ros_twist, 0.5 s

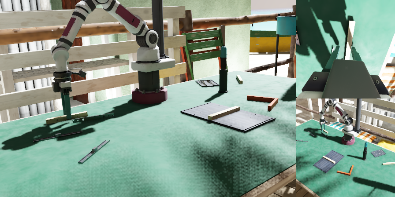R 14 -422 27, -1 0 -100, -99 14 1, 38. Camera 1165 -851 396, -78 56 -26, 60 80 -5

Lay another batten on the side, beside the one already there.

twist: {linear: {x: 0.035, y: -0.005, z: 0.011}, angular: {x: 0.00, y: 0.00, z: 0.00}}
gripper: {position: 0.038}
